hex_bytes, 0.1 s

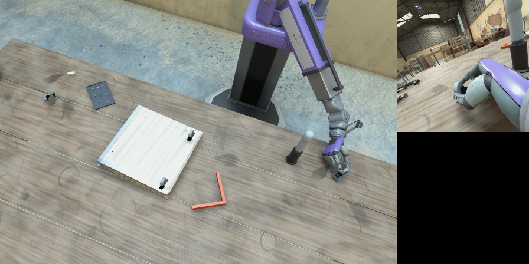R 646 1060 510, 35 41 -84, -85 -24 -47, 10, tips 15 25 122, 16 66 123, 7 33 70, -8 29 64, -17 31 57. Base. Camera 1107, 5 85 53, 100 -5 0

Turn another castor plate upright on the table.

7E57F980E800800800FFF800800800800800800800800800800800800800800800800800800
